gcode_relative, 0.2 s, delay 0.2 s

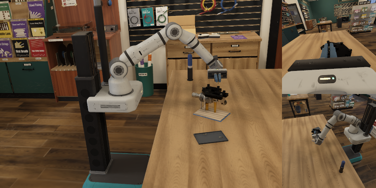R 658 -46 196, -1 -100 -6, -100 1 -1, 6. Base. Camera 529 -1617 758, -19 91 -38, 98 18 -7

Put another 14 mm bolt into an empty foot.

G91 G1 X0.7 Y0.0 Z-0.7 A0.0 B0.0 C0.0 S0.1
